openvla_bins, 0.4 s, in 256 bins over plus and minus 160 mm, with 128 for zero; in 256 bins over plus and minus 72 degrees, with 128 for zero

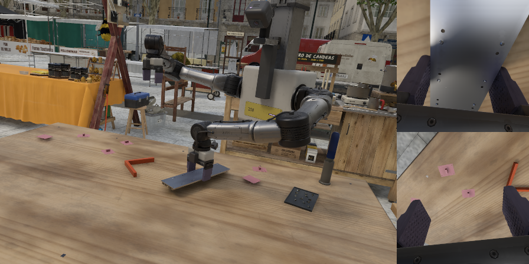R -227 -259 1377, -9 96 28, 66 26 -70, 94. L 1 162 1099, -10 96 27, 70 26 -67, 74. Base. Camera 501, 9 -96 -28

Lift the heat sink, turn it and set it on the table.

128 128 128 128 128 128 255 128 142 132 128 128 128 175 128 128 128
